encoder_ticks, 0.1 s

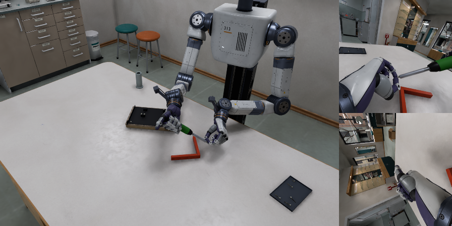R joints 26 1 -19 86 31 -25 121, 715 -11 233, 54 73 41, 73 -17 -66, 0, tips 54 100 78, 23 34 62, 5 30 65, -11 33 71, -28 43 75. L joints 11 12 -43 101 -49 -65 128, 590 82 67, 78 -32 -53, -50 -84 -22, 0, tips 19 -40 106, 20 -53 108, 7 -45 62, -10 -43 56, -22 -42 51. Torso joints 681. Base. Camera 1403 373 856, -69 -41 -59, -51 86 0
2344,2064,1832,3022,2401,1763,3429,0,54,100,78,23,34,62,5,30,65,-11,33,71,-28,43,75,2176,2186,1561,3196,1491,1307,3505,0,19,-40,106,20,-53,108,7,-45,62,-10,-43,56,-22,-42,51,681,0,0,2048

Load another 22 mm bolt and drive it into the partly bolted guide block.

2344,2062,1835,3024,2398,1756,3431,0,54,100,78,22,35,61,5,32,61,-11,34,68,-28,42,74,2184,2189,1549,3192,1488,1298,3509,0,20,-44,104,20,-49,106,7,-45,62,-10,-43,56,-21,-42,51,680,0,0,2048
